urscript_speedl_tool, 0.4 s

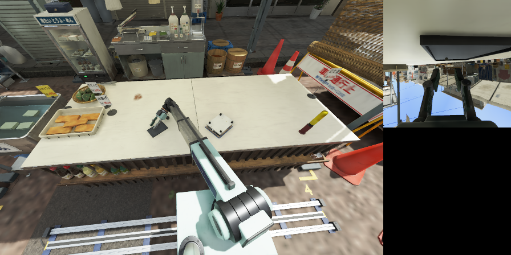R -307 808 639, -58 45 -67, 76 0 -65, 34. Base. Head -5 52. Camera 852, 0 79 61, 100 0 0

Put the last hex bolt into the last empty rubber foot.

speedl(in_tool([0.008, 0.000, 0.004, 0.00, 0.00, 0.00]), a=5)
rq_move(223)
set_base([0.000, 0.000, 0.000])
set_head([0.00, 0.00])
